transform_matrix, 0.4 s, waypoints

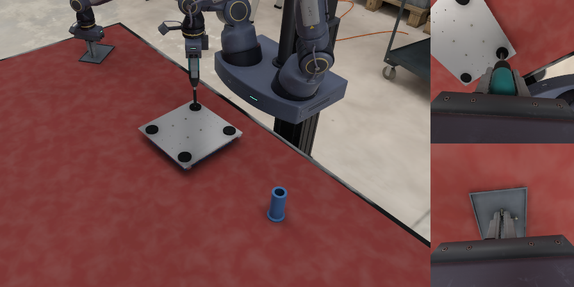R 491 -585 15, 0 0 -100, 60 -80 0, 5. L 395 4 187, 0 0 -100, -58 -81 -1, 35. Base. Camera 1029 912 872, -46 -58 -67, -79 62 0
right matrix: 0.800 0.599 -0.004 0.491 0.599 -0.800 -0.002 -0.585 -0.004 -0.001 -1.000 0.015; gripper: 0.005
left matrix: 0.812 -0.584 0.005 0.395 -0.584 -0.811 0.005 0.004 0.001 -0.007 -1.000 0.187; gripper: 0.035
base: 0.000 0.000 0.000

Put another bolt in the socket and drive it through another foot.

right matrix: 0.800 0.599 -0.003 0.491 0.599 -0.800 -0.002 -0.585 -0.004 0.000 -1.000 0.014; gripper: 0.000
left matrix: 0.811 -0.585 -0.003 0.396 -0.585 -0.811 0.004 0.005 -0.005 -0.002 -1.000 0.188; gripper: 0.001
